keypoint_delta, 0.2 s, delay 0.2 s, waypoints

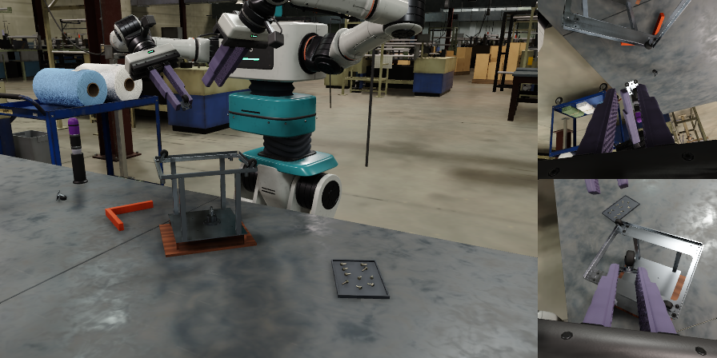R -213 140 1131, 58 67 -47, -76 24 -60, 23. L -125 81 1065, -54 73 42, -66 -6 -75, 26. Base. Camera 459, 0 29 96, 100 0 0

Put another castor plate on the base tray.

R523507486494489481533470501 L490515509498498502495493505 B500500500
